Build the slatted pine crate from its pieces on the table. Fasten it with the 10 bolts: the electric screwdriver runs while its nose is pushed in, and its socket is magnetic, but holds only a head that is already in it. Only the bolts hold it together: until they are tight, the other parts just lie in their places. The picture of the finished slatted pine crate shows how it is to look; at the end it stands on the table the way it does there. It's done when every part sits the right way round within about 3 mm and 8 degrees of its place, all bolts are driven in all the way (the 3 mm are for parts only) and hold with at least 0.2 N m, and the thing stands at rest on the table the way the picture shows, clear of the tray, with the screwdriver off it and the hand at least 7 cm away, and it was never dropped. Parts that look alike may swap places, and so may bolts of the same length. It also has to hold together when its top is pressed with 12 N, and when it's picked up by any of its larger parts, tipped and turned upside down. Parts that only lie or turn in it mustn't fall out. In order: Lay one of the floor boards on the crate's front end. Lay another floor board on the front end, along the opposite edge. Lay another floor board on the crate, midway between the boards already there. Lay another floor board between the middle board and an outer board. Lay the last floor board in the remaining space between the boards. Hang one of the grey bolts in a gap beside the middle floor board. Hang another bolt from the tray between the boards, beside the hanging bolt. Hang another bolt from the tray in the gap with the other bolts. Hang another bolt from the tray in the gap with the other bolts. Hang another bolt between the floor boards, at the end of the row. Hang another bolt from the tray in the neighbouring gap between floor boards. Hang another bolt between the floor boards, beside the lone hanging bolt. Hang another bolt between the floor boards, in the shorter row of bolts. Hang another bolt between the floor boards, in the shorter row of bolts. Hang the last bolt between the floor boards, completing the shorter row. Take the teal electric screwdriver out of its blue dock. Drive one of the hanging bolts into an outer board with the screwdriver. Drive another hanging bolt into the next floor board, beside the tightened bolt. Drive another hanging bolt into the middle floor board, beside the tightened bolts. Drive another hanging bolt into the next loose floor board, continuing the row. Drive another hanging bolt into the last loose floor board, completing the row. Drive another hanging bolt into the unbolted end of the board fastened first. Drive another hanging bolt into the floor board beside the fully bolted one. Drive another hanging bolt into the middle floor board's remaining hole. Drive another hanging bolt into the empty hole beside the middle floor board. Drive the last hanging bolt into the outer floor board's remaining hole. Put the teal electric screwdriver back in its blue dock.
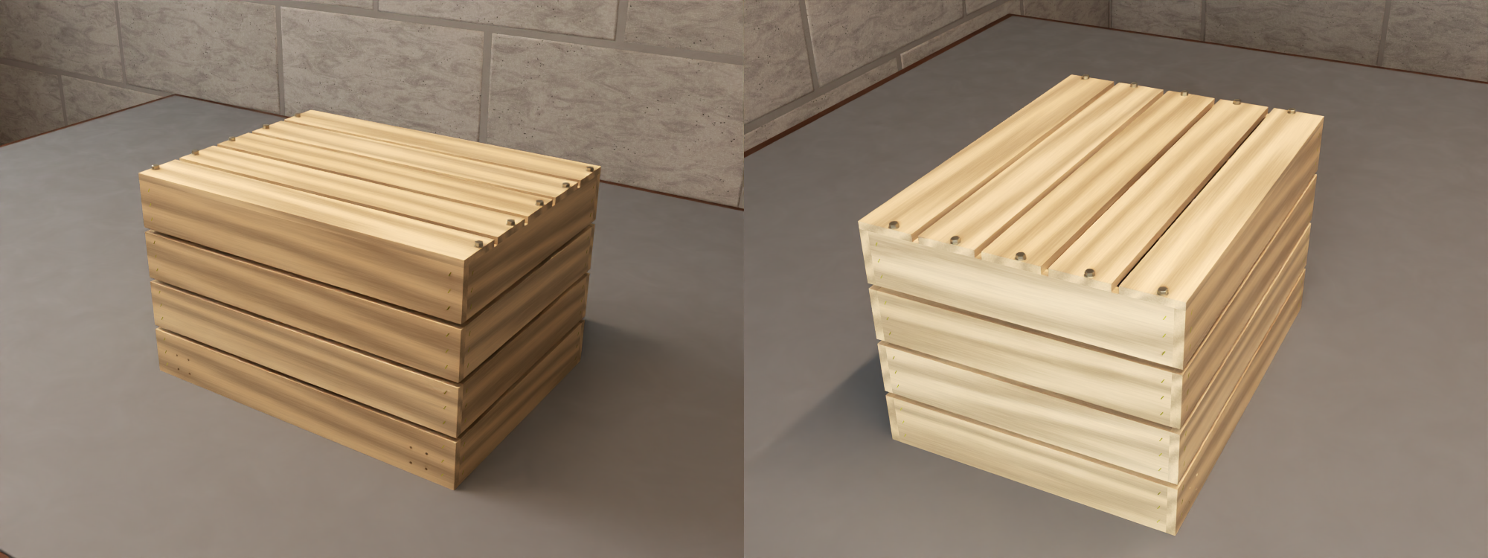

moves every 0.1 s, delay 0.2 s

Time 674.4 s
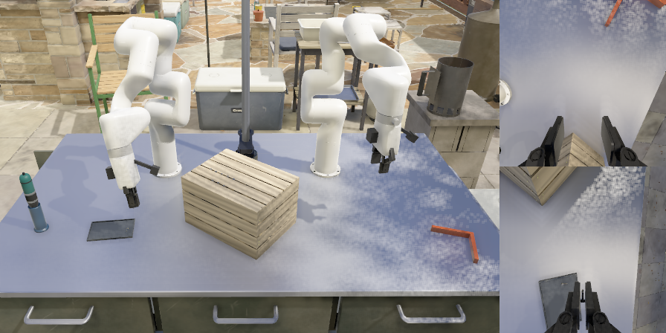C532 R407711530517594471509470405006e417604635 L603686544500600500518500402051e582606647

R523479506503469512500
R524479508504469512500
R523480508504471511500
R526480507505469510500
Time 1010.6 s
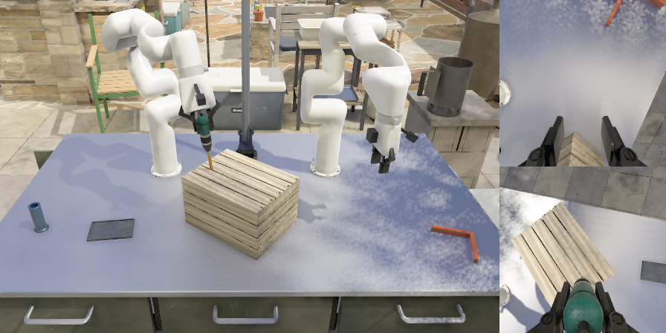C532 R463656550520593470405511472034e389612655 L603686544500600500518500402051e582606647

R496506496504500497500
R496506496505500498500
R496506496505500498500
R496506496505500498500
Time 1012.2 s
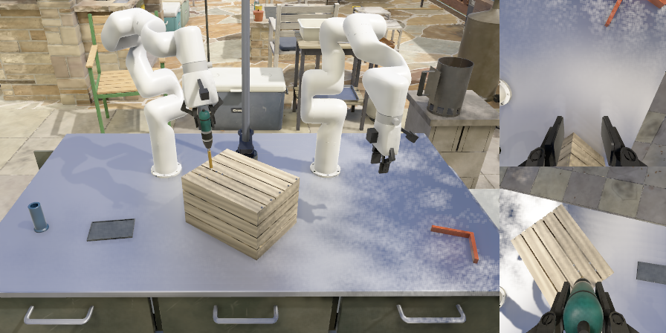C532 R465653553515592464404505472034e389613656 L603686544500600500518500402051e582606647

R503486505499498501500
R506480512500495500500
R510478523500492500500
R512484535500489500500
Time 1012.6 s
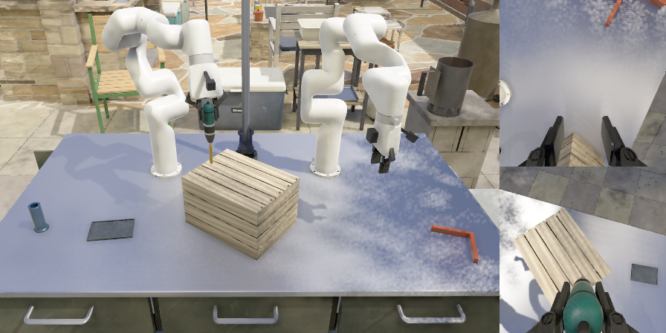C532 R468648556512590459405499470034e389614658 L603686544500600500518500402051e582606647

R513492543501488500500
R513501545500487500500
R512508543500488500500
R507514534500490500500e484514506
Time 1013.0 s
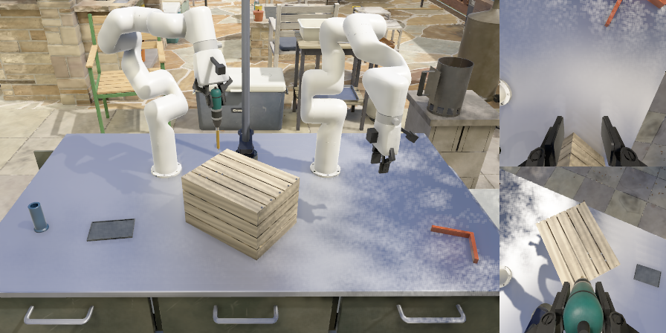C532 R473642572519590462411499455034e383617659 L603686544500600500518500402051e582606647

R503515523500492500500
R500511511
R499506503
R500502500
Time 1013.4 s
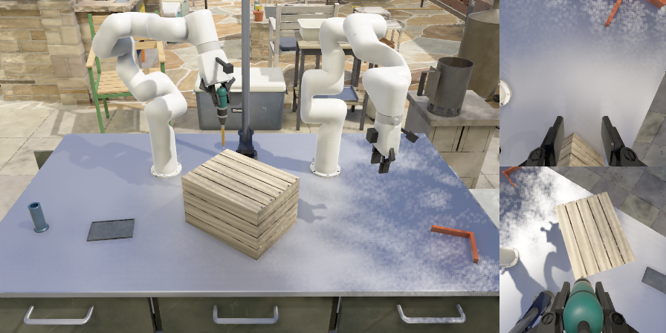C532 R476648585524590464418499443034e375623662 L603686544500600500518500402051e582606647

R500501500
hold
hold
hold
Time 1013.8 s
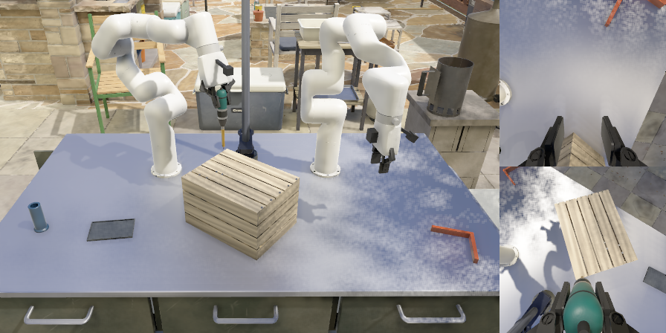C532 R476650585524590464418499443034e374624662 L603686544500600500518500402051e582606647

hold
hold
hold
hold
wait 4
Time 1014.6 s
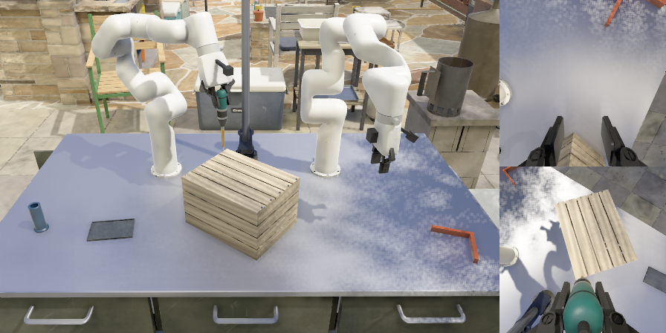C532 R476650585524590464418499443034e374624662 L603686544500600500518500402051e582606647

hold
hold
hold
hold
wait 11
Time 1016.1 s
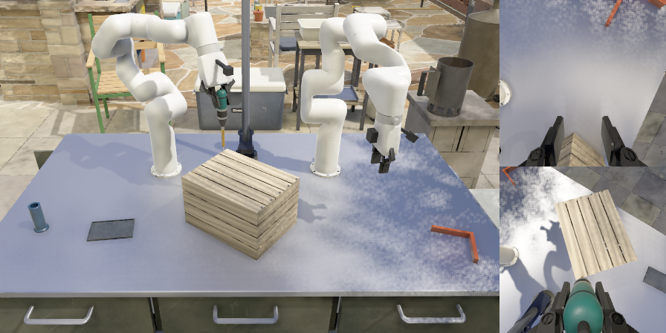C532 R476650585524590464418499443034e374624662 L603686544500600500518500402051e582606647

hold
hold
hold
hold
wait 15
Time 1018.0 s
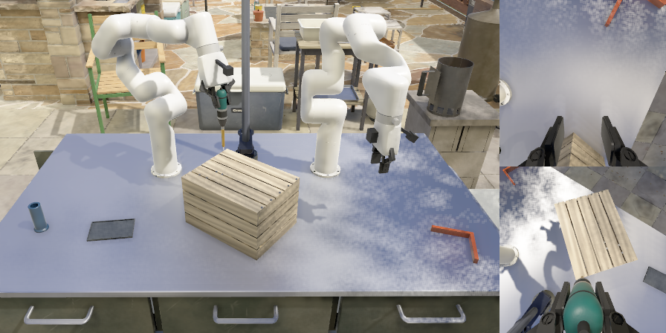C532 R476650585524590464418499443034e374624662 L603686544500600500518500402051e582606647

hold
hold
hold
hold
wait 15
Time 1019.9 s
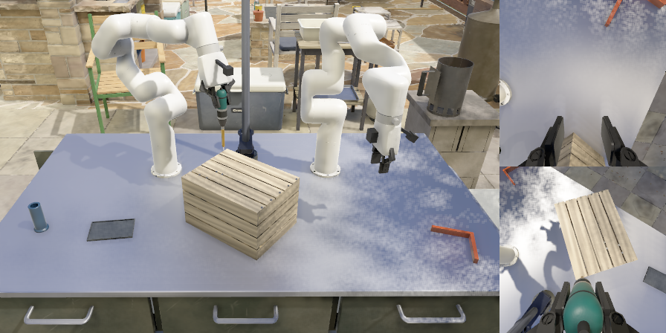C532 R476650585524590464418499443034e374624662 L603686544500600500518500402051e582606647

hold
hold
hold
hold
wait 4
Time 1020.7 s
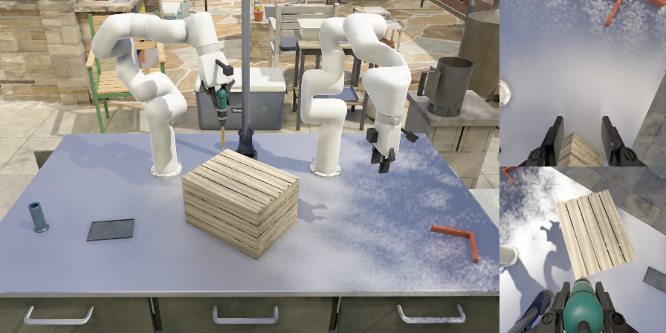C532 R476650585524590464418499443034e374624662 L603686544500600500518500402051e582606647

hold
hold
hold
hold
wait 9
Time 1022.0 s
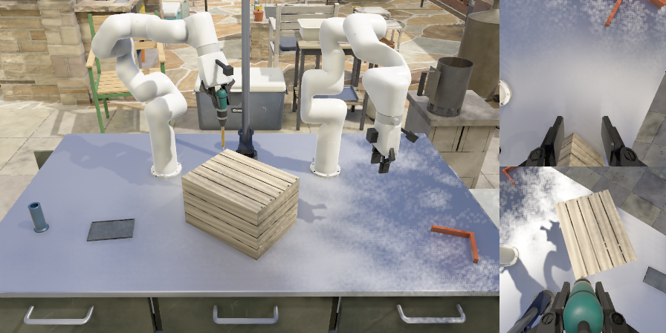C532 R476650585524590464418499443034e374624662 L603686544500600500518500402051e582606647

hold
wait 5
R500500500
R499502500
R498504500
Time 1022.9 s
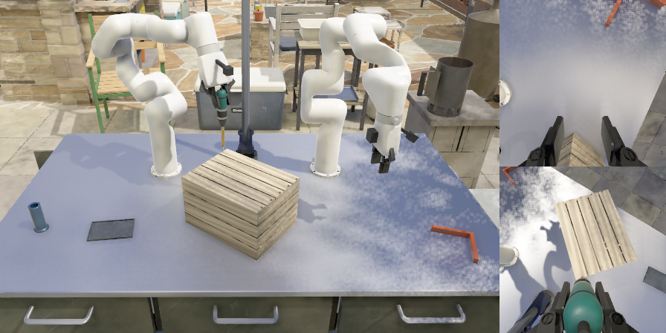C532 R476650585524590464418499443034e374624662 L603686544500600500518500402051e582606647

R499503500
R500502500
R499502500
R499501499
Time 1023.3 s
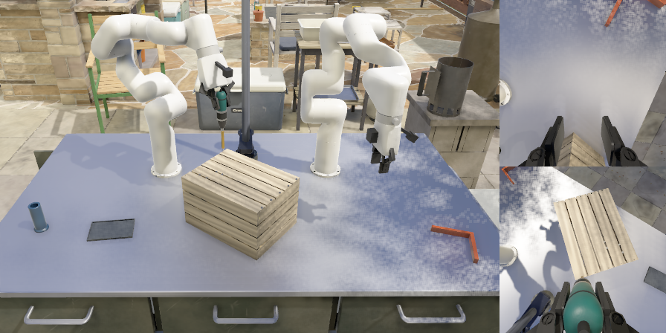C532 R476651585524590464418499443034e374624662 L603686544500600500518500402051e582606647

hold
R501500499
hold
hold
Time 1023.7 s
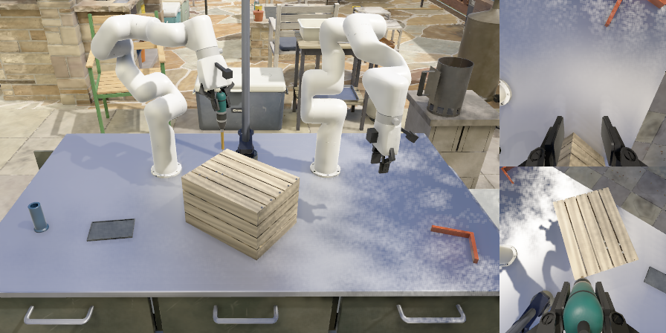C532 R475652585524590464418499443034e373624662 L603686544500600500518500402051e582606647

R500498501
R499498501
hold
hold
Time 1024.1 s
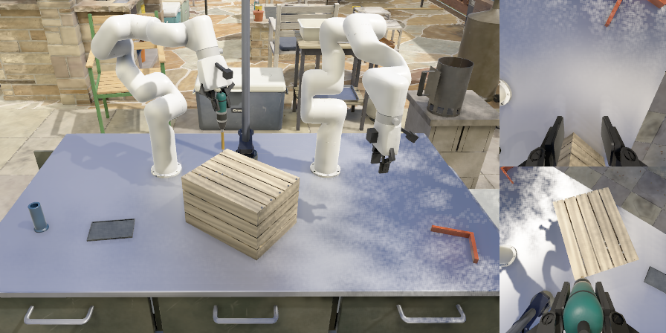C532 R476652585524590464418499443034e374624662 L603686544500600500518500402051e582606647

R500500500
R501501500
R500501499
R500501500
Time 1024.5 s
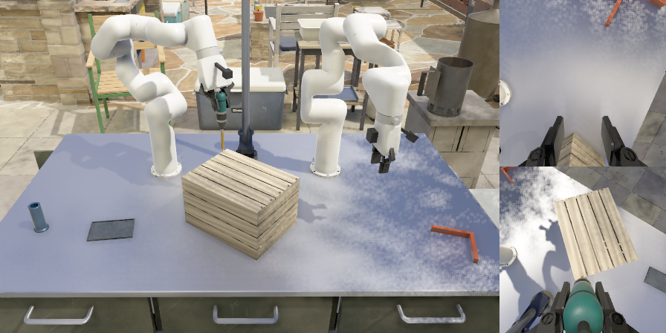C532 R475652585524590464418499443034e373625662 L603686544500600500518500402051e582606647

hold
hold
hold
hold
hold
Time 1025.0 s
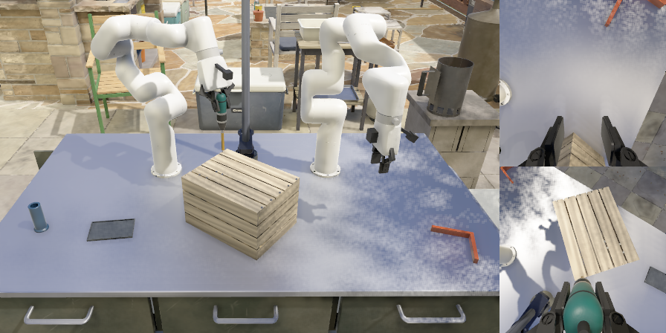C532 R476653585524590464418499443034e373624662 L603686544500600500518500402051e582606647

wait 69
R500500500
R500502500
R500505500
R499505500
R499507500
R500509500
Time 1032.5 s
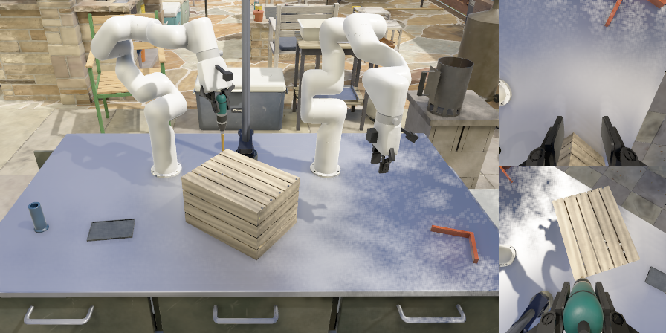C532 R476654585524590464418499443034e373625662 L603686544500600500518500402051e582606647

R500508500
hold
R500507499
R500507499
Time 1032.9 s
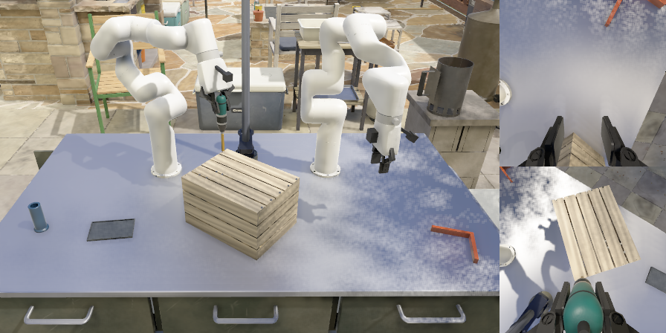C532 R476655585524590464418499443034e373625662 L603686544500600500518500402051e582606647

hold
hold
hold
hold
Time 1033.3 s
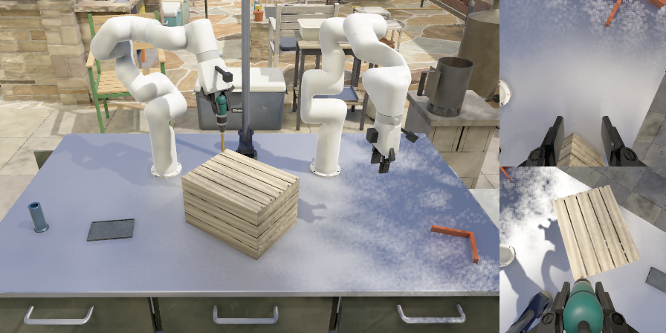C532 R476655585524590464418499442034e373625662 L603686544500600500518500402051e582606647

R500507499
hold
hold
R500507500
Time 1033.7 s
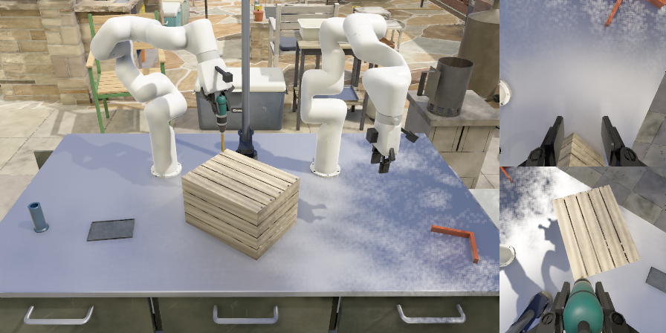C532 R476655585524590464418499442034e373625662 L603686544500600500518500402051e582606647

hold
hold
R500507500
hold
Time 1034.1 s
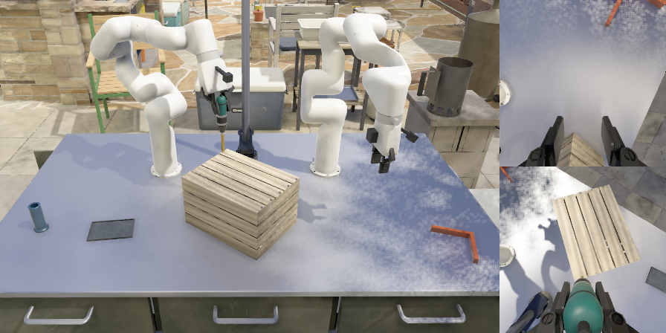C532 R476655585524590464418499442034e373625662 L603686544500600500518500402051e582606647

R500507500
hold
R500507500
hold
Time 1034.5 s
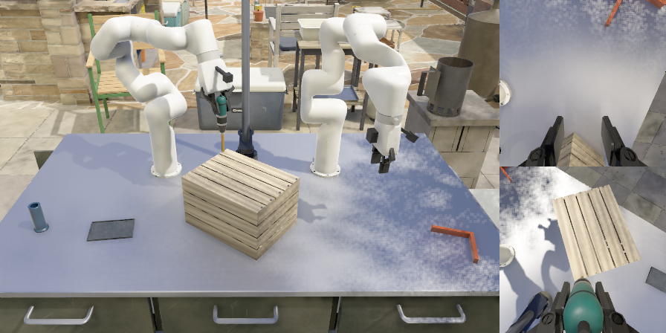C532 R476655585524590464418499443034e373625663 L603686544500600500518500402051e582606647

R500507500
hold
hold
hold
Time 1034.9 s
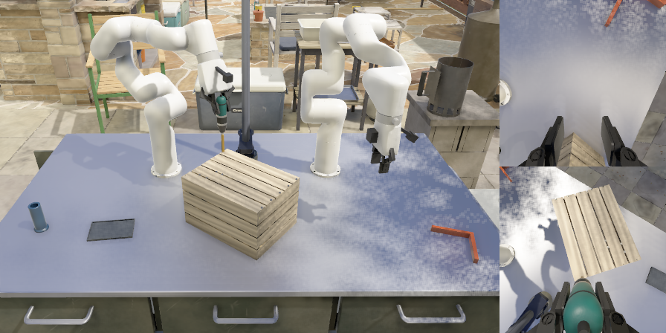C532 R476655585524590464418499443034e373625663 L603686544500600500518500402051e582606647

R499507500
hold
hold
hold
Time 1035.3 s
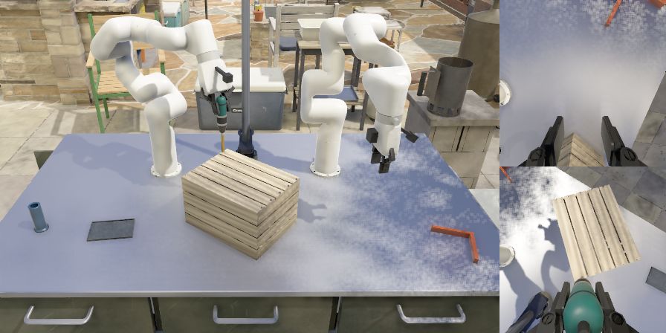C532 R475656585525590464418499443034e373625663 L603686544500600500518500402051e582606647

R500507499
hold
R500507499
hold
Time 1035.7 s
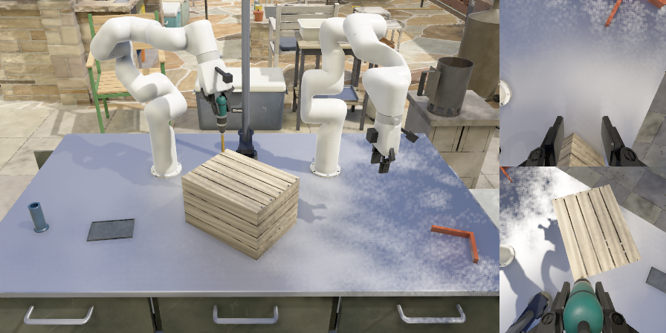C532 R476656585524590464418499442034e373625663 L603686544500600500518500402051e582606647

hold
R500507499
hold
R500507499
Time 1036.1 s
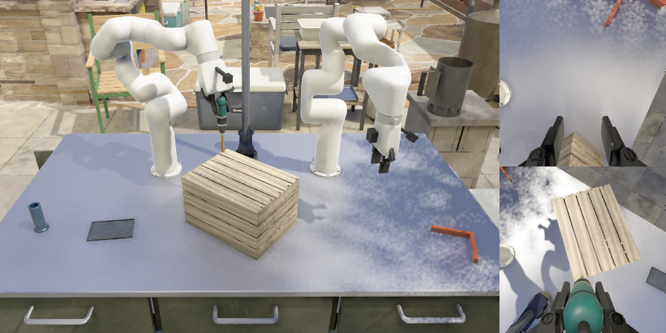C532 R476656585524590464418499442034e373625663 L603686544500600500518500402051e582606647

hold
R499507499
R499507499500501500500
hold
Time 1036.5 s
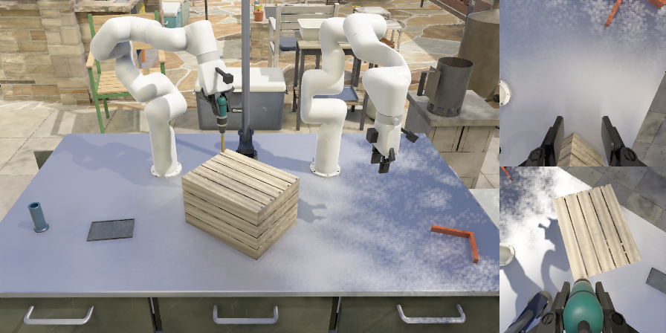C532 R476656585524590464419499442034e373625662 L603686544500600500518500402051e582606647

R500507500
hold
hold
R499506499
R499502499
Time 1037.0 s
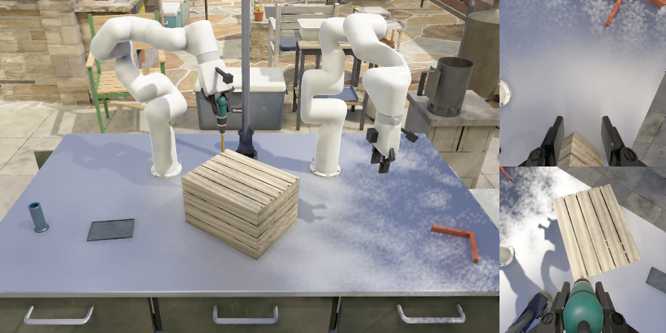C532 R476656585524590464418499442034e373625662 L603686544500600500518500402051e582606647

R499499499
R499498500
R500498500
R500497500
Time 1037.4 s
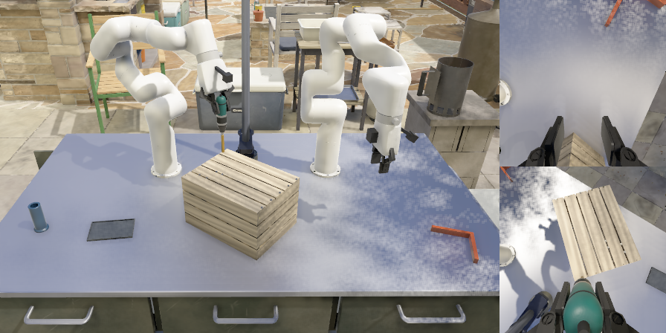C532 R476655585525590464418499442034e373625662 L603686544500600500518500402051e582606647

R500495500
R500494500
R500492501
R500490501
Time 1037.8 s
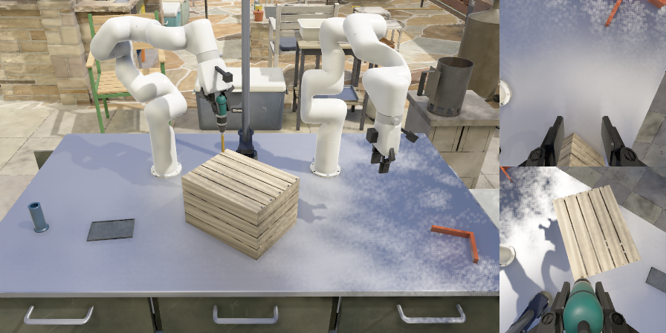C532 R475655585525590464418499442034e373625662 L603686544500600500518500402051e582606647

R499492500
R499494499
R500487496500501500500
R500480486500505500500
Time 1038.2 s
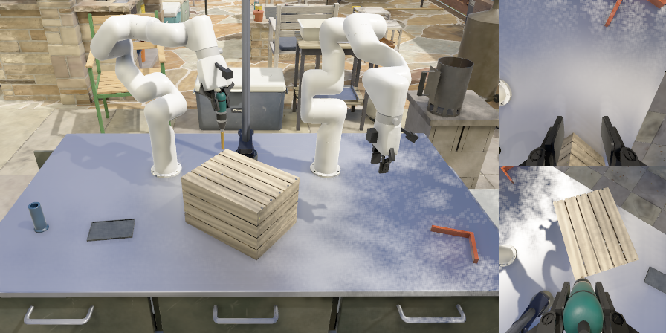C532 R475652585524590464418499442034e373624662 L603686544500600500518500402051e582606647

R500478474500508500500
R499481461500510500500e528480494
R497489453500512500500
R496496450500512500500
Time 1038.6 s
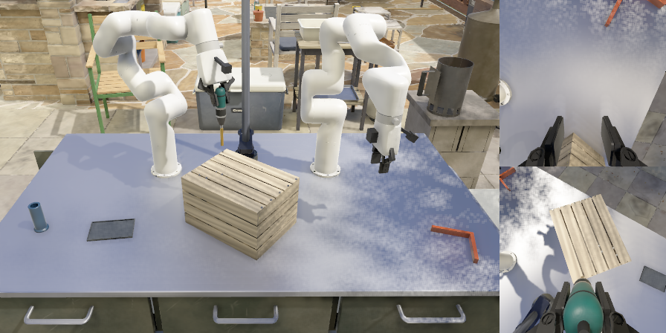C532 R475645579522590463415499448034e378620660 L603686544500600500518500402051e582606647

R496502452499511500500
R495512462499510500500
R495516475499508499500
R496513489
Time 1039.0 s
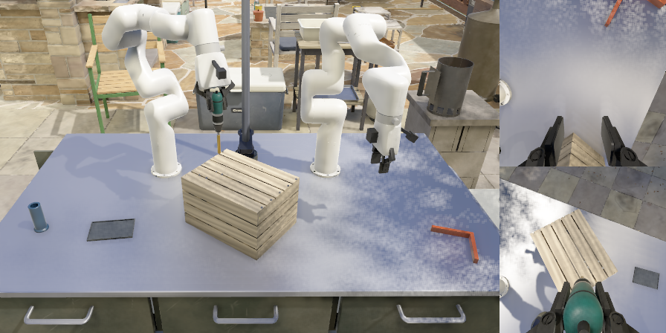C532 R474643558515591460407499463034e390612655 L603686544500600500518500402051e582606647

R498508499
hold
hold
hold
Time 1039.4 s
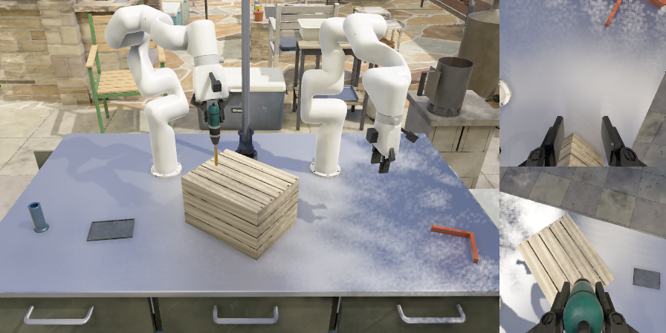C532 R472648551513590459405499470034e392611654 L603686544500600500518500402051e582606647

hold
hold
hold
R500499500
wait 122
R501500501499500501500
R503503505497500502500
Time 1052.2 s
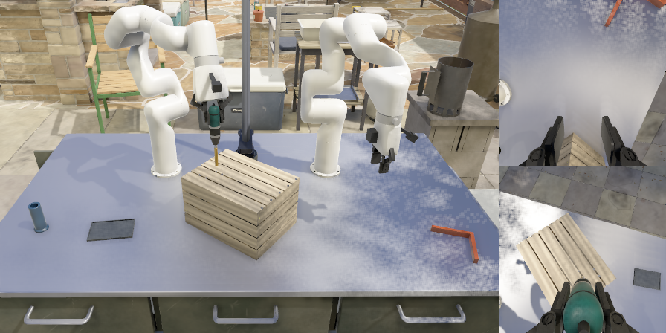C532 R472649551513590459405499470034e392611654 L603686544500600500518500402051e582606647

R505506508495500504500
R506508508494500504500
R506510508495500504500
R503508506496500503500
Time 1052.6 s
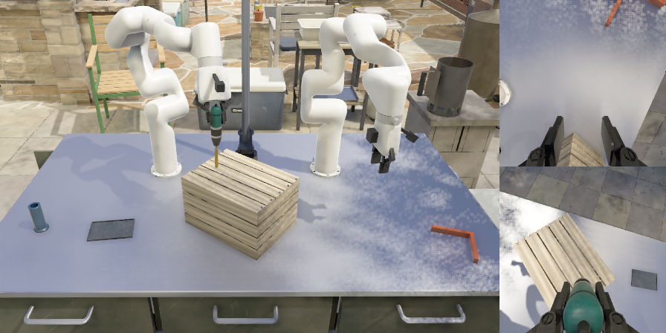C532 R474651554509588454405494470034e392611655 L603686544500600500518500402051e582606647

R501506503
R500503501
R500502500
R500501500
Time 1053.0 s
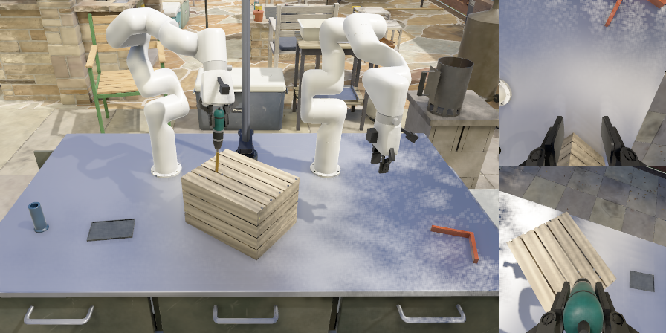C532 R475655556506586450405489470034e392612657 L603686544500600500518500402051e582606647

hold
hold
hold
hold
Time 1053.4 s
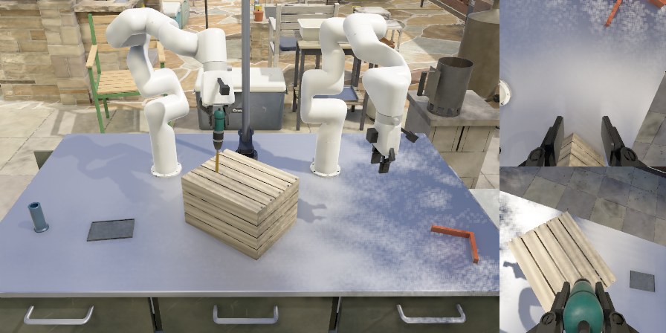C532 R475655556506586450405489470034e392612657 L603686544500600500518500402051e582606647

hold
hold
hold
hold
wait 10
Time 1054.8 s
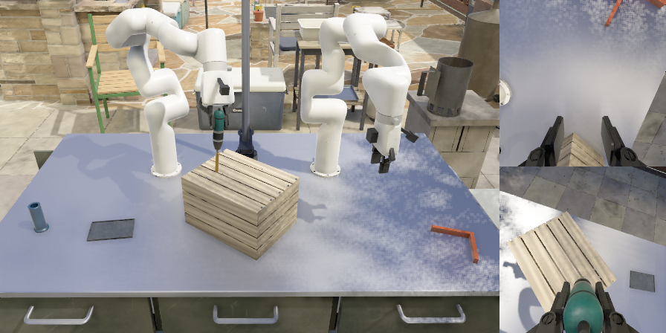C532 R475655556506586450405489470034e392612657 L603686544500600500518500402051e582606647

hold
hold
hold
hold
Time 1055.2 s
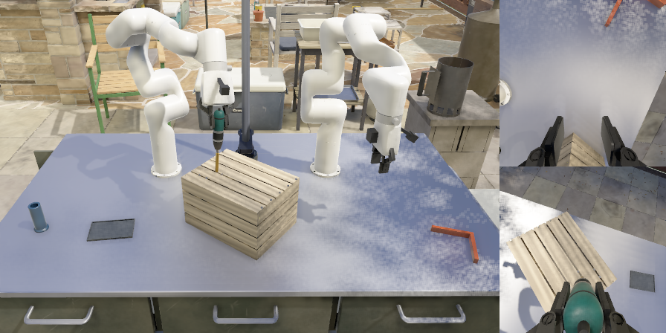C532 R475655556506586450405489470034e392612657 L603686544500600500518500402051e582606647

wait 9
R499501500
R498501500
hold
hold
R500502500
R501503501500500501500
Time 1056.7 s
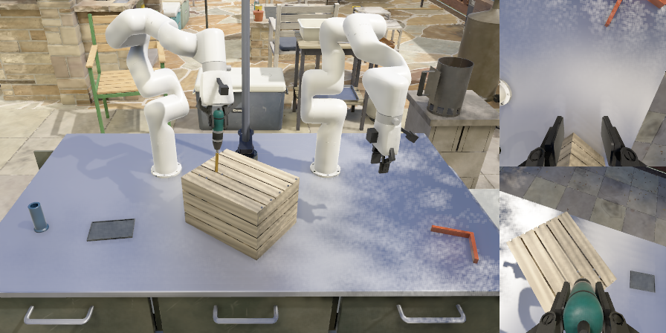C532 R474655556507586450405490470034e392613658 L603686544500600500518500402051e582606647

R502504502499500502500
R503506503498500502500
R503506504498500502500
R503506504498500502500
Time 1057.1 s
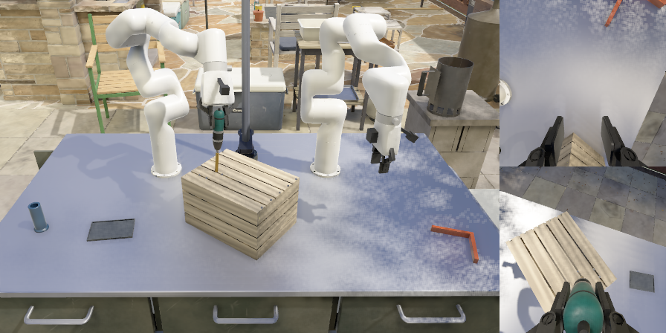C532 R475655556505586449405488470034e392613658 L603686544500600500518500402051e582606647

R502506503497501503500
R502506504497501503500
R503506504497500503500
R503505504497500503500
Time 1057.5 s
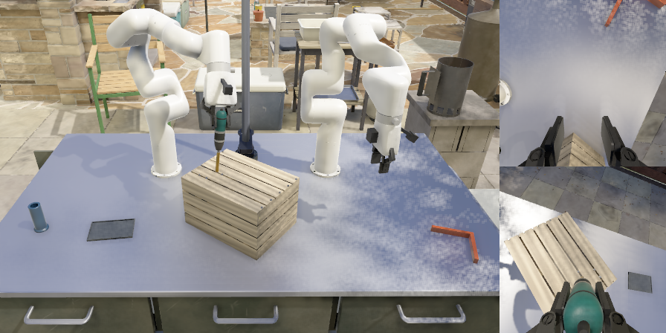C532 R476656558503584445406484471034e392613659 L603686544500600500518500402051e582606647

R503505505497500504500
R503506505497500504500
R503506504497501503500
R502505503498501502500
